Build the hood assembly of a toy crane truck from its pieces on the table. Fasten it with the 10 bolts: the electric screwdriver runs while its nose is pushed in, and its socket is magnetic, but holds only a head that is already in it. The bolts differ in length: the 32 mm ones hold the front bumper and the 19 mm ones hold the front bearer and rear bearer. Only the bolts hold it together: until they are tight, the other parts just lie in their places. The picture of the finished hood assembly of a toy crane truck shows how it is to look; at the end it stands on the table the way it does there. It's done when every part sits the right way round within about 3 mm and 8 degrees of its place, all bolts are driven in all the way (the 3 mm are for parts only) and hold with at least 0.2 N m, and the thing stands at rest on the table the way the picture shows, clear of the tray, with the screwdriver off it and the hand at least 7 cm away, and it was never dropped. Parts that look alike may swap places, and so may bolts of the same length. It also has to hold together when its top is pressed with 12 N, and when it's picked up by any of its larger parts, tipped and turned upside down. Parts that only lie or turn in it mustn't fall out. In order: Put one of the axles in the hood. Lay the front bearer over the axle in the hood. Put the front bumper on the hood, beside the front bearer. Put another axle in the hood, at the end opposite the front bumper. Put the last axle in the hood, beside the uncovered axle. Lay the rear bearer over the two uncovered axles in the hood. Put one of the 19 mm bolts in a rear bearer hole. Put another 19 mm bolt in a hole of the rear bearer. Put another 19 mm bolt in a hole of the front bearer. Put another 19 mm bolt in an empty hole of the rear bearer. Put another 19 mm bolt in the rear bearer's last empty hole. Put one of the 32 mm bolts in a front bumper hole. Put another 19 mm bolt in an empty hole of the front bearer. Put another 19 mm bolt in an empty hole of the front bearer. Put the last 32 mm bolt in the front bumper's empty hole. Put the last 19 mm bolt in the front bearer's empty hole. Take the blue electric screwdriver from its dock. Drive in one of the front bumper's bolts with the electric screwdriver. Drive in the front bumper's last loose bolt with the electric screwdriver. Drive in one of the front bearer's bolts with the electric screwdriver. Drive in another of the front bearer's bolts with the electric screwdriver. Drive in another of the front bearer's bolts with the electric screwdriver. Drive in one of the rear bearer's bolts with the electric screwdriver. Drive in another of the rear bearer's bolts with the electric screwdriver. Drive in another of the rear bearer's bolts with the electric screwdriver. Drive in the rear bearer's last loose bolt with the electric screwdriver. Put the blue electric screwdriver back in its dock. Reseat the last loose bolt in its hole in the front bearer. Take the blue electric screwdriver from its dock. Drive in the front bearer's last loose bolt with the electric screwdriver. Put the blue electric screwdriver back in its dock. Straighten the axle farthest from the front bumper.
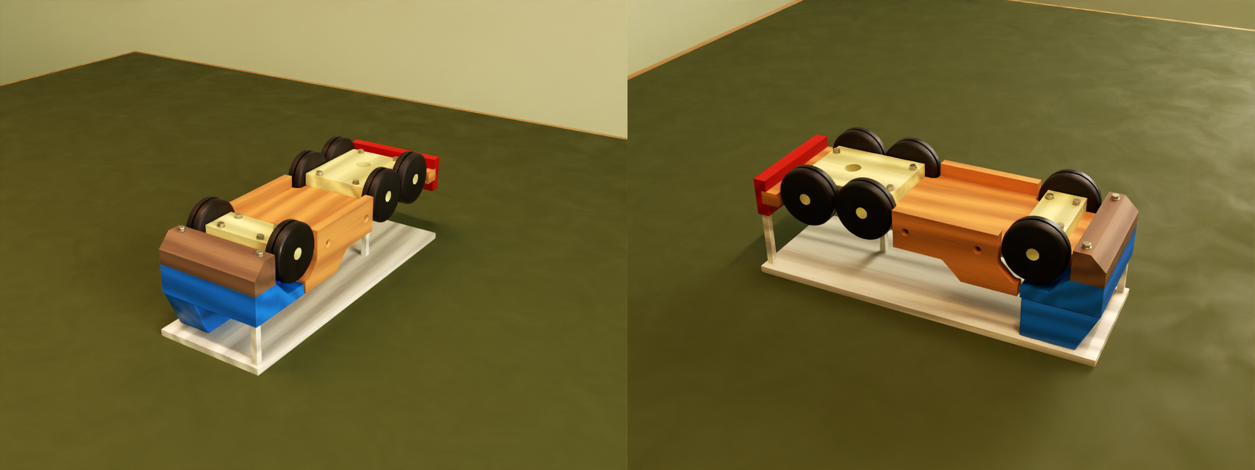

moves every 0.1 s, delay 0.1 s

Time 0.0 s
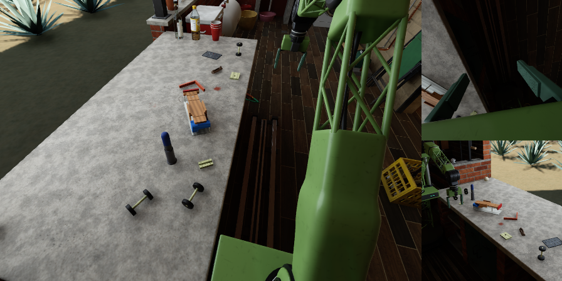C548 R591618481500600500597500476104e572512375 E514549

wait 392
E488499
E463498
E435497
E419496
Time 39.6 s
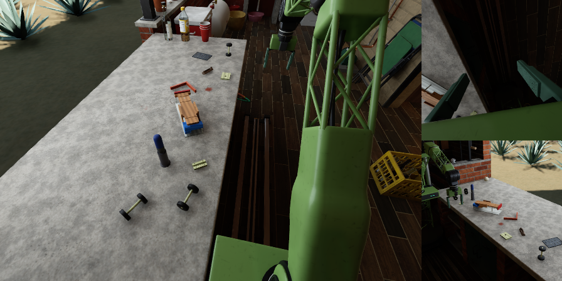C548 R547618493500600500600500493104e547512385 E504549

E426497
E452498
hold
hold
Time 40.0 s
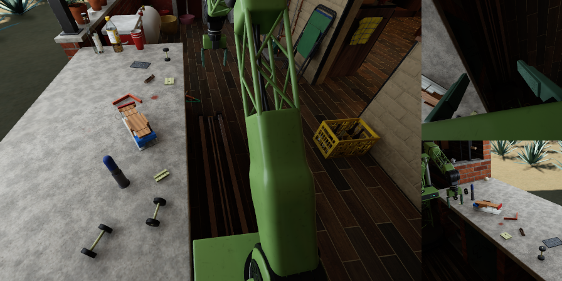C547 R492618498500600499599500515104e514512392 E492548

hold
hold
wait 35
R500500499500501500500
R501502496500503500500
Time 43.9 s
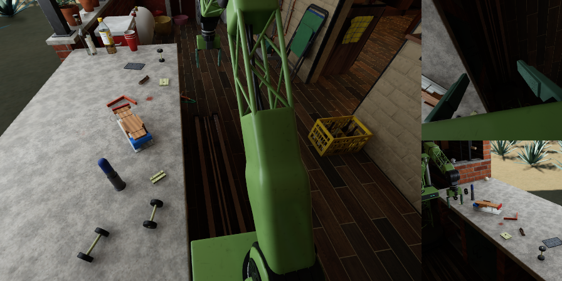C547 R490618497500600499599500514104e513512392 E492548

R503504492500507499460
R506506485499512498460
R508508477499518498460
R511509470500524498460
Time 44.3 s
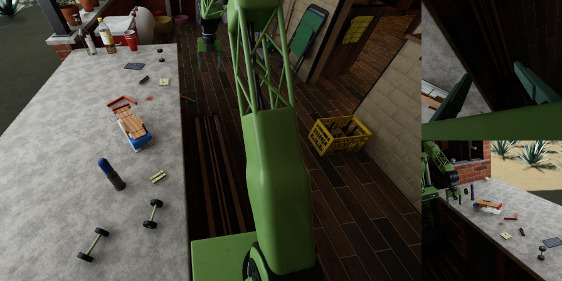C547 R493621491502600498600498496076e514508389 E492548

R513509465501528497460
R514509463501530497464
R514507462501531498500
R515507462502531498500
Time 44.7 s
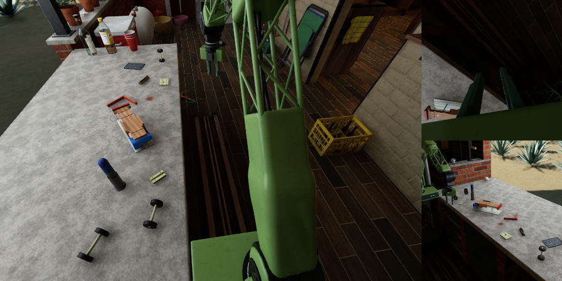C547 R499625475505600499588495453026e516500380 E492548

R514507462503531497500
R514506462503531498500
R514505461503531499500
R514505461503531499500
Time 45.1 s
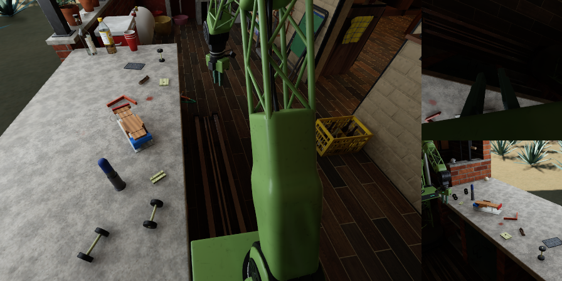C547 R506628458508600501557496418026e519491370 E492548

R514506462503531499500
R514507462503532499500
R514508461503532499500
R514510461503531499500
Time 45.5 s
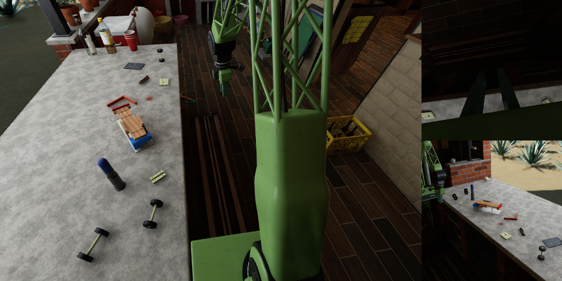C547 R512631441510599502512501401026e522485361 E492548

R514511462503531500500
R514514461503531500500
R514519461502531499500
R514525461500531499500
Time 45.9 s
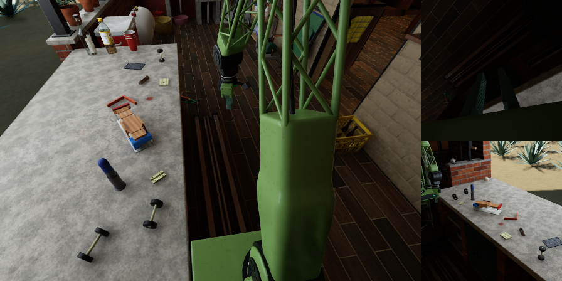C547 R519639422512599501460506409026e524482355 E492548

R512532464498529499500
R510538470497523499500
R507541477495516498500
R505537485494510498500
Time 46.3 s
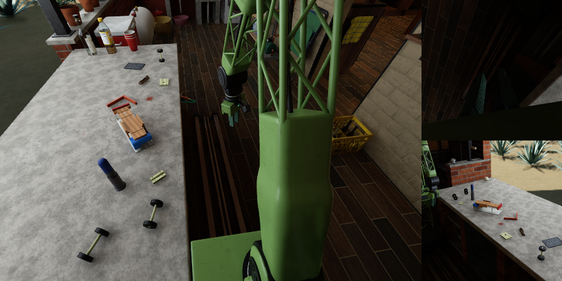C547 R523655410513599492433503426026e524487364 E492548

R502530492495505499500
R501520496496502499500
R500511499
R500504500
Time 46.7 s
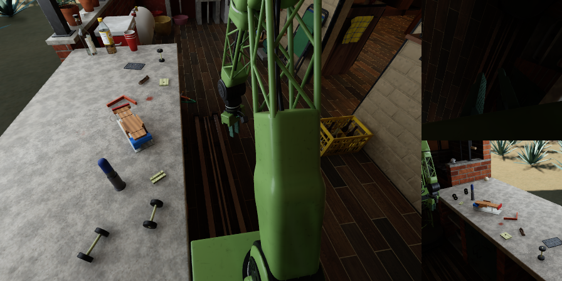C547 R524663409514598487431500428026e522494373 E492548

hold
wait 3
B499500501
B497500508
B492500521
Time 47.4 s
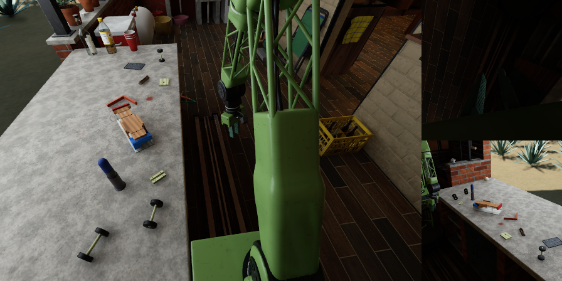C547 R524663409514598487431500427026e522494373 E492548

B487500534
B482500545
B478501555
B475503563
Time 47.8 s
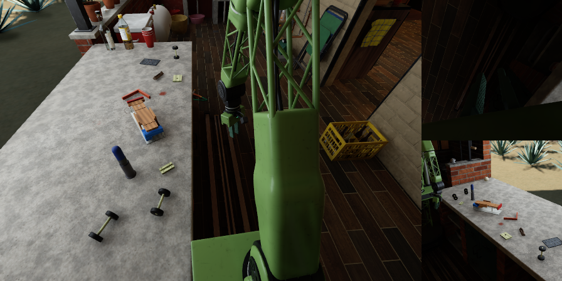C547 R524663409514598487431500427026e522494373 E492548

B472504569
B471505573
B471507575
B471509575
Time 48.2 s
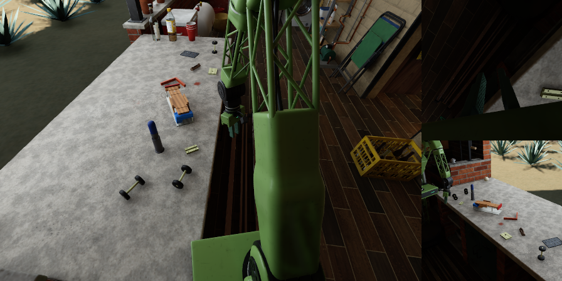C547 R524663409515598487431500427026e522494373 E492548

B473510572
B476511566
B480511559
B483509550
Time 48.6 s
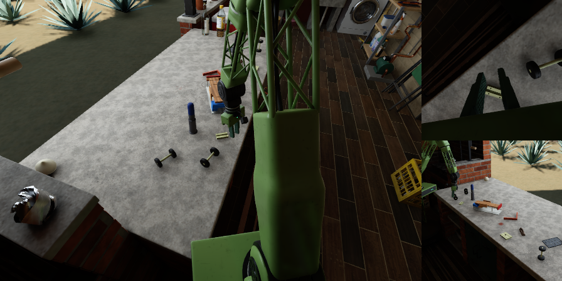C547 R524663409515598487431500427026e522494374 E492548

B487508539
B492506527
B495503514
hold
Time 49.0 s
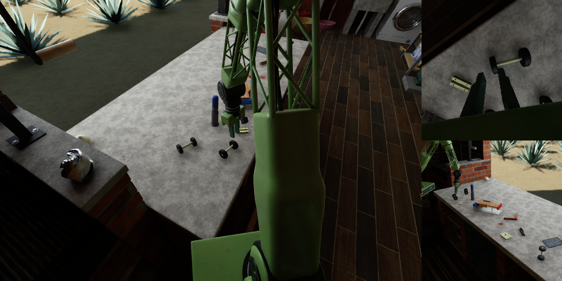C547 R524663409515598487431500427026e522494374 E492548

hold
hold
hold
hold
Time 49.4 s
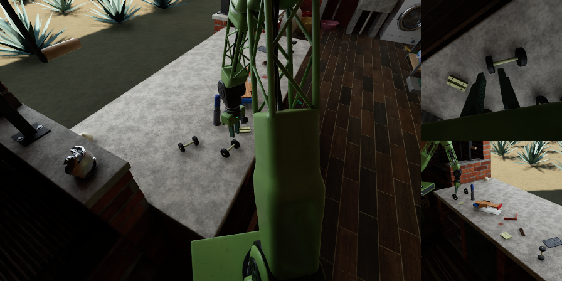C547 R524663409514598487431500427026e522494374 E492548

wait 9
R500502500
R500505500
R500506500
R499505500
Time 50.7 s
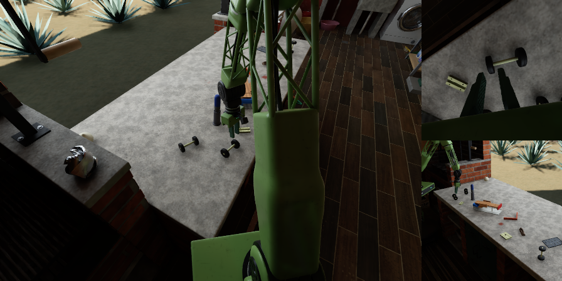C547 R524665409514598487431500427026e522495375 E492548

R499503500
hold
hold
hold
hold
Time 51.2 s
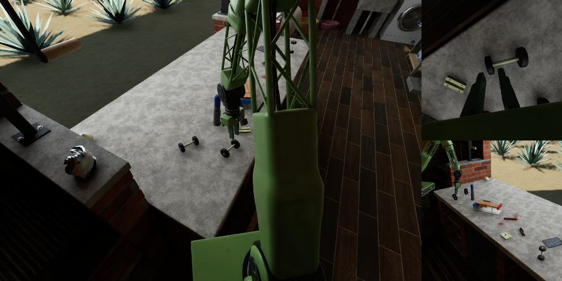C547 R524665409514598487431500427026e522495376 E492548

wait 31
R501503501
R502506502
R503509503500499500500
R503509502
R502511501
